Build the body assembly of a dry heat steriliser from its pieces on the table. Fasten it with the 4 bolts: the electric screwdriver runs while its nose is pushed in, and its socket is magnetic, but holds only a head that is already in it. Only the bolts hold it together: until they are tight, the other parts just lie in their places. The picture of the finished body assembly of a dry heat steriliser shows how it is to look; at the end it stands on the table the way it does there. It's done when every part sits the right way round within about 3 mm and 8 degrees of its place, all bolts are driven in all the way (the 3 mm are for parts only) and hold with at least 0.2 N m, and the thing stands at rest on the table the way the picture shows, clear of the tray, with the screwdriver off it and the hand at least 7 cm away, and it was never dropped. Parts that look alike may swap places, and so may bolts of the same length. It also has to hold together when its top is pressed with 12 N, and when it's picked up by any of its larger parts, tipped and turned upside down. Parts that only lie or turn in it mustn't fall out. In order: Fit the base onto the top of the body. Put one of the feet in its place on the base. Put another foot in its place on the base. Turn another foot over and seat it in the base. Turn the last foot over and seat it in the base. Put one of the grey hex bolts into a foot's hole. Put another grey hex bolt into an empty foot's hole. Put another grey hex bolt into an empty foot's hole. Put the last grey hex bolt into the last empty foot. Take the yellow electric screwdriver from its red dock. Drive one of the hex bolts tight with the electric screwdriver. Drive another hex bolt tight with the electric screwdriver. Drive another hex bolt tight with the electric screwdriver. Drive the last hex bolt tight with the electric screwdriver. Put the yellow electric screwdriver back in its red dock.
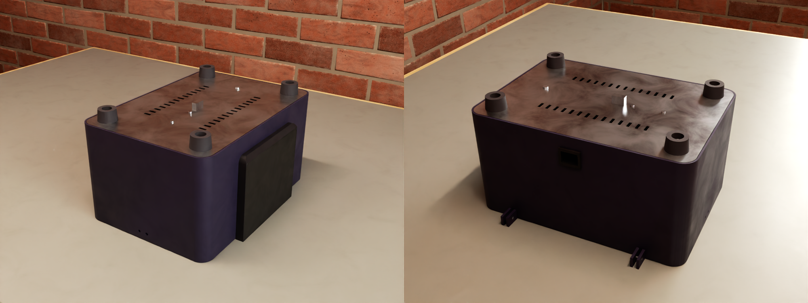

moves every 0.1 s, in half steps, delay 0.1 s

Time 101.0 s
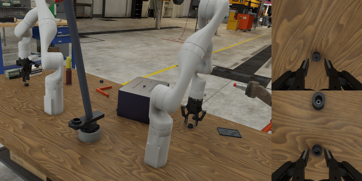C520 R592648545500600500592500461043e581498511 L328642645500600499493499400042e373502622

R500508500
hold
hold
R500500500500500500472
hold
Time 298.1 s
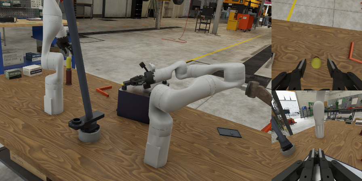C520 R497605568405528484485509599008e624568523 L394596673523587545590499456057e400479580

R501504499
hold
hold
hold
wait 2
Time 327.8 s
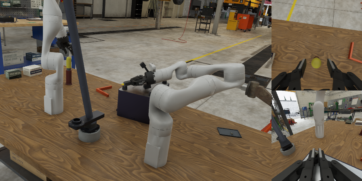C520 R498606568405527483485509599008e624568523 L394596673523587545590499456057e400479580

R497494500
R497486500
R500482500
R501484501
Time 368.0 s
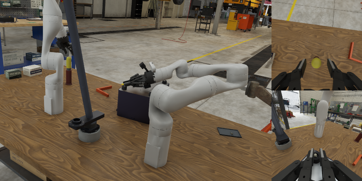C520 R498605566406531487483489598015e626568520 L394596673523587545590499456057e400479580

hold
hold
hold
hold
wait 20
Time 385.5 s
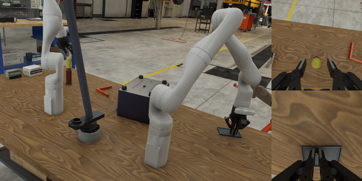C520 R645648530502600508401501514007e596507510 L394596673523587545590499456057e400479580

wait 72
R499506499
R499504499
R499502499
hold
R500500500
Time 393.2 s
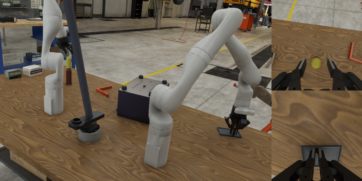C520 R645648530502600507401501514007e596507510 L394596673523587545590499456057e400479580

R501500501
R500500506
R501502508
R499506510
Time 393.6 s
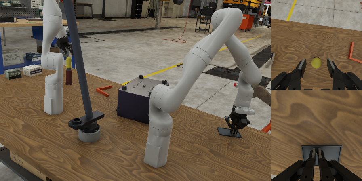C520 R645647531502600508401501514002e596507510 L394596673523587545590499456057e400479580

R501508508500500500505
R500500500
hold
hold
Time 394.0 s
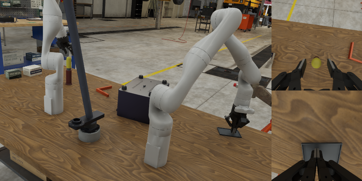C520 R645647532501600507401500513012e596507511 L394596673523587545590499456057e400479580

R503500500500500500497
hold
hold
R500498500
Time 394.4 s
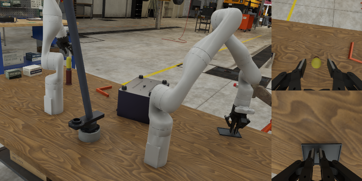C520 R645648532501600507401500513005e596508511 L394596673523587545590499456057e400479580

hold
hold
hold
hold
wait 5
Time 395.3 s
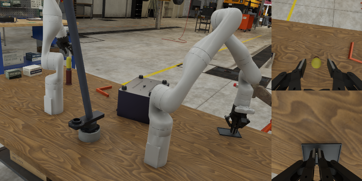C520 R645647532501600507401500513005e596507510 L394596673523587545590499456057e400479580

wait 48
R500500500500500500510
R500498500
R500496500500496500500
R503492500500488500500
R503492500500480500500
R503494500503476500500
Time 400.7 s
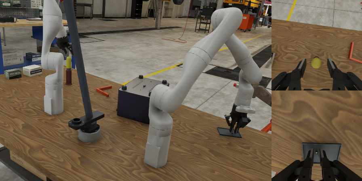C520 R646646531501600507400500506015e596507509 L394596673523587545590499456057e400479580

R501498501503476500500
R503498500500482500500
R500500503500490500500
R500500500500496500500
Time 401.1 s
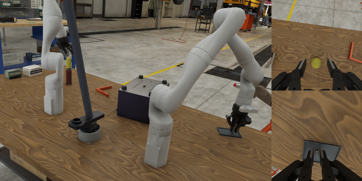C520 R646646532500600508400501492015e597507507 L394596673523587545590499456057e400479580

hold
hold
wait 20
R499502501
R500504503
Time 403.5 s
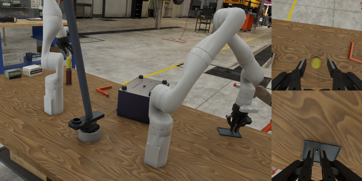C520 R646646532500600508400501492015e598507507 L394596673523587545590499456057e400479580

R500510503
R501512501
R500512500
R500512500
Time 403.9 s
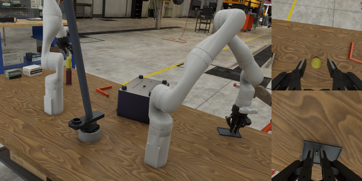C520 R646648532500600508400501492015e599508508 L394596673523587545590499456057e400479580

R500510500
R500506500
hold
R500502500500500500493
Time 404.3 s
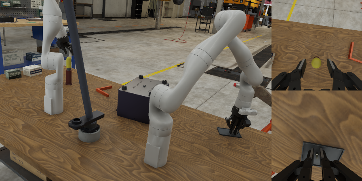C520 R646649532500600508400500492015e599509508 L394596673523587545590499456057e400479580

hold
hold
hold
hold
R500502500500500500497
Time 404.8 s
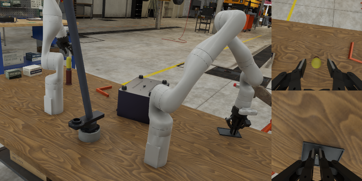C520 R646649532500600509400500492009e599509508 L394596673523587545590499456057e400479580

R500502500500500500506
hold
hold
hold
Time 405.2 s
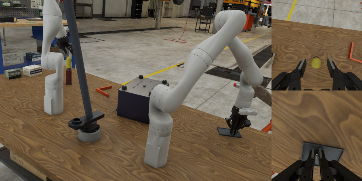C520 R646649532500600509400500492009e599509508 L394596673523587545590499456057e400479580

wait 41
R500498500
R499492499
R500482500
R499470501
R497462503500498500500
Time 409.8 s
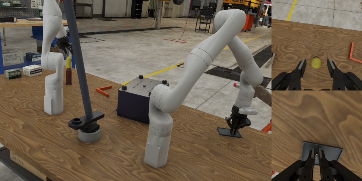C520 R646647532500600509400500492009e598507507 L394596673523587545590499456057e400479580

R496458502500494500490
R489462501500486503500
R485468502500480506500
R478478504502472507500
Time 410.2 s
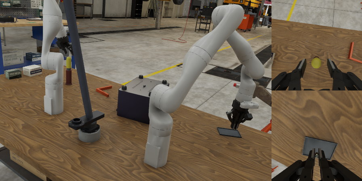C520 R644639532498600509401500485008e594503505 L394596673523587545590499456057e400479580

R473484503503466508500
R469488502503464508500
R469488502505464507500
R468488506506464508500
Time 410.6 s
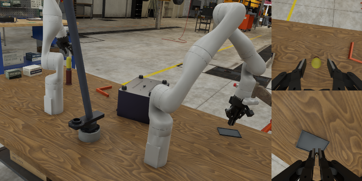C520 R639635533491599509408495462008e595501501 L394596673523587545590499456057e400479580

R468488503506464508500
R466488505506462508500
R466488505507462507500
R466488508509464508500e510498477
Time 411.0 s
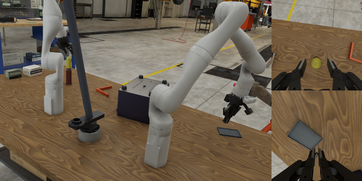C520 R632633534483598510422493438008e595500497 L394596673523587545590499456057e400479580

R466488505509464508500
R468488503509464508500
R466488505510464506500
R466488505512464508500
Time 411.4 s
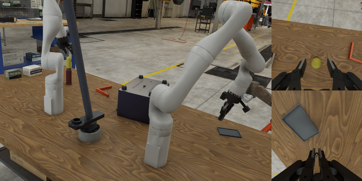C520 R625630536475596511442495419008e597500493 L394596673523587545590499456057e400479580

R468488503512466508500
R469488505512466508500
R466488505513464509500
R468488503515466508500
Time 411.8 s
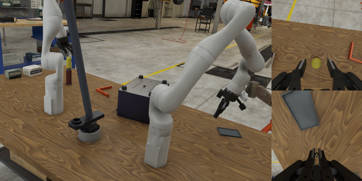C520 R618628537468594512464500407008e599500490 L394596673523587545590499456057e400479580

R468488503515466508500
R468486506516466506500
R468486506516466506500
R469486505516466506500
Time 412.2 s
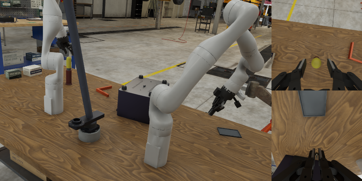C520 R611625538460591513489510401008e600500486 L394596673523587545590499456057e400479580

R468486506517466507500
R468486506517468507500
R469486505520468507500
R468488503520468507500e517508478
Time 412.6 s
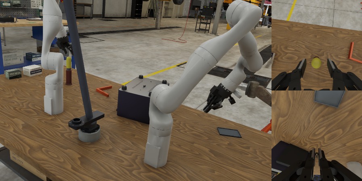C520 R605622540453587514513522403008e602501483 L394596673523587545590499456057e400479580

R468488503520468507500
R468488506520470507500
R468488506522470506500
R466490505522470506500
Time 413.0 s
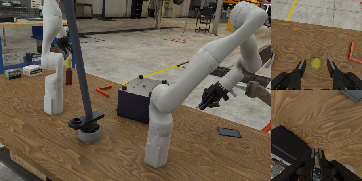C520 R598619541446583515533537413008e605503480 L394596673523587545590499456057e400479580

R466490502522470506500
R466488502523470507500
R466488505524470506500
R468488506524472506500
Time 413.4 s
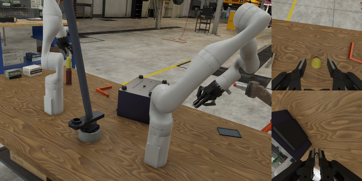C520 R591617542440578516549552430008e608504476 L394596673523587545590499456057e400479580

R468488506524472506500
R470488503526472507500
R468488503526472507500
R468488503526474507500e523520480
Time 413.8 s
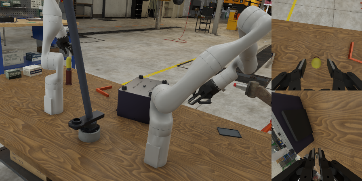C520 R584614543434573516559564452008e611507473 L394596673523587545590499456057e400479580

R466488505526474507500
R466488505527474505500
R466486505529476507500
R468486503529476507500
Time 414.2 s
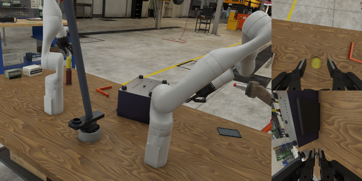C520 R577612544428568517564574478008e615511470 L394596673523587545590499456057e400479580

R468486503529476507500
R468486503530476505500
R465488504530476505500
R466488505530478505500
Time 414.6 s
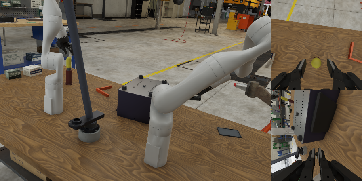C520 R570609545423561517563578505008e619516467 L394596673523587545590499456057e400479580

R469488505530478505500
R469486505532480507500
R466486505532480507500
R469486505533480505500
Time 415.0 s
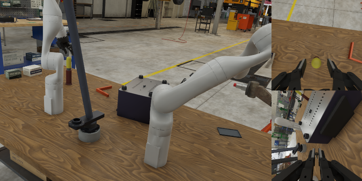C520 R563606547418554518557576533008e624522465 L394596673523587545590499456057e400479580

R469486505533480505500
R469486505533482505500
R469486505533482505500
R470486503533484505500
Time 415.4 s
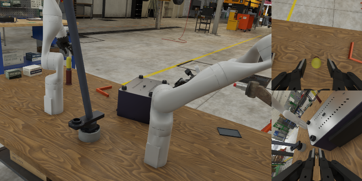C520 R556603548414548518548566557008e628529463 L394596673523587545590499456057e400479580

R468488503533484505500e525550490
R469486505534484506500
R468486503536484505500
R468486503536486505500
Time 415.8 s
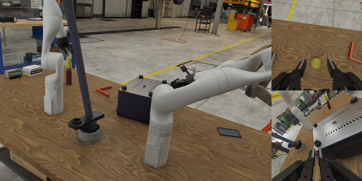C520 R549600548410540518538551577008e633539461 L394596673523587545590499456057e400479580

R468486503536486505500
R470488503536488505500
R469488505536488505500
R469488505534488506500
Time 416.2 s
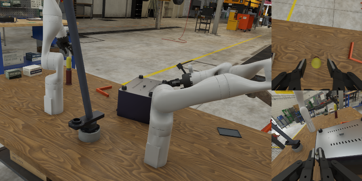C520 R542597549407533519529529591008e637550461 L394596673523587545590499456057e400479580

R469492505533490505500
R473500503529492504500
R480506504524494503500
R486516501517494502500
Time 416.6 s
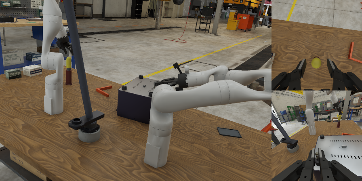C520 R537596550405526518521508597008e640561463 L394596673523587545590499456057e400479580

R490522502510498501500
R496522502504500501500
R500514500
R501508501
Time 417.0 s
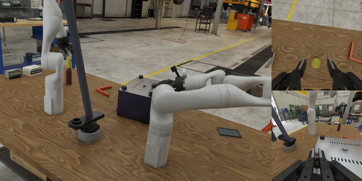C520 R535600550405523518519502598008e641566464 L394596673523587545590499456057e400479580

hold
R500500500
hold
R500500500501500499500
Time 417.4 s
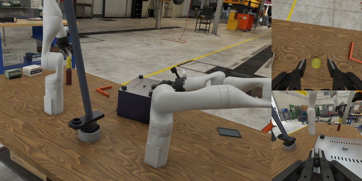C520 R535600550405524519520502598008e641566464 L394596673523587545590499456057e400479580

hold
hold
hold
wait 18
R500506500
